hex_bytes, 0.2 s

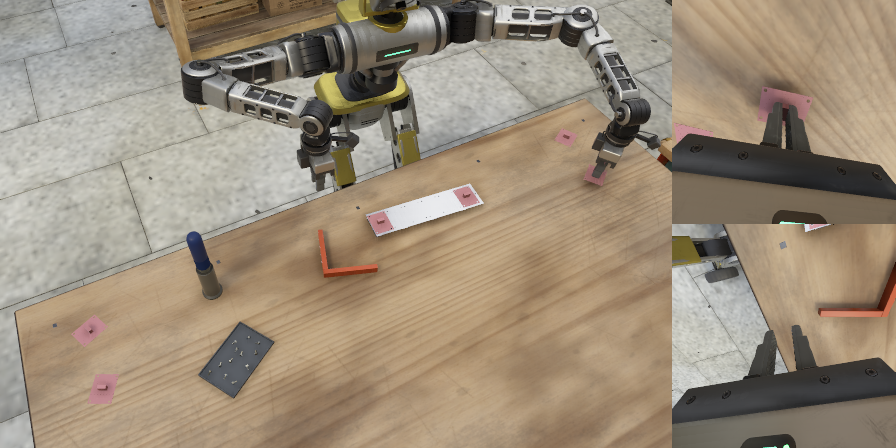R -40 994 876, 0 100 0, 36 0 -93, 22. L 716 1072 985, 0 100 0, -50 0 -87, 7. Base. Camera 1876, 0 80 60, 100 0 0

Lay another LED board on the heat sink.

800800800800800800CDE6E38F978B7FE8029FCFF9800800800
